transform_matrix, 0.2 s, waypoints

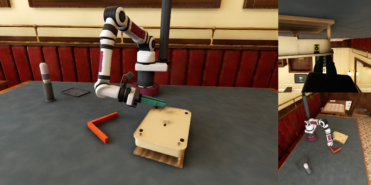R 342 74 79, 1 98 -22, -99 3 10, 6. Camera 898 12 334, -93 -5 -35, -6 100 1
matrix: -0.105 -0.994 0.008 0.342 -0.218 0.031 0.975 0.074 -0.970 0.101 -0.220 0.079; gripper: 0.006

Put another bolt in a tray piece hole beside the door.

matrix: -0.105 -0.994 0.008 0.342 -0.224 0.032 0.974 0.075 -0.969 0.100 -0.226 0.077; gripper: 0.000
